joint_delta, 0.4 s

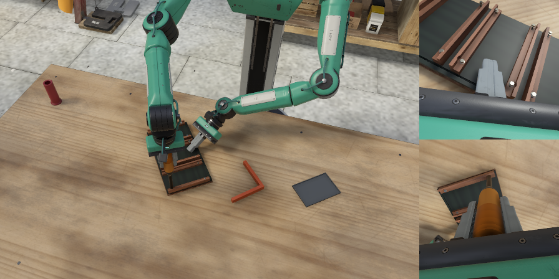R joints 75 6 -76 32 -108 83 -5, 804 -135 184, 1 0 -100, 51 -86 0, 33. L joints 50 10 -98 77 -14 -42 -94, 615 -129 30, 72 -46 -51, -54 -84 0, 0. Torso joints 735. Base. Camera 1411 192 1122, -61 -19 -77, -30 95 0

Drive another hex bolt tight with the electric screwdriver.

R508525502548506523521490 L500497495491514502495503
